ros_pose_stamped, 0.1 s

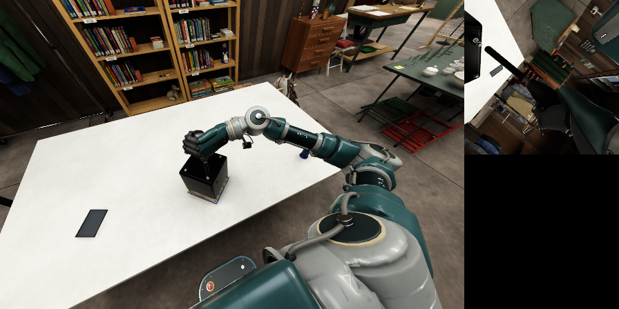R 464 -36 376, 70 71 -9, -71 68 -15, 0, tips 37 65 102, 20 35 72, 6 34 71, -9 29 68, -20 29 66. Base. Head -25 52. Camera 121 -37 715, 55 -26 -79, -43 -90 0
pose: {position: {x: 0.4640, y: -0.0360, z: 0.3763}, orientation: {x: -0.335, y: 0.658, z: 0.214, w: 0.639}}
gripper: {position: 0.0000}
thumb: {thumb_x: 0.0365, thumb_y: 0.0651, thumb_z: 0.1020}
index: {index_x: 0.0198, index_y: 0.0352, index_z: 0.0718}
middle: {middle_x: 0.0055, middle_y: 0.0341, middle_z: 0.0714}
ring: {ring_x: -0.0089, ring_y: 0.0295, ring_z: 0.0678}
little: {little_x: -0.0202, little_y: 0.0286, little_z: 0.0665}
base: {forward: 0.0000, left: 0.0000, turn_left: 0.000}
head: {pan: -0.441, tilt: 0.909}

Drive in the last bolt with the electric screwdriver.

pose: {position: {x: 0.4660, y: -0.0339, z: 0.3740}, orientation: {x: -0.337, y: 0.662, z: 0.213, w: 0.635}}
thumb: {thumb_x: 0.0335, thumb_y: 0.0714, thumb_z: 0.0984}
index: {index_x: 0.0215, index_y: 0.0422, index_z: 0.0538}
middle: {middle_x: 0.0046, middle_y: 0.0441, middle_z: 0.0535}
ring: {ring_x: -0.0109, ring_y: 0.0424, ring_z: 0.0497}
little: {little_x: -0.0229, little_y: 0.0394, little_z: 0.0493}
base: {forward: -0.0001, left: 0.0000, turn_left: 0.000}
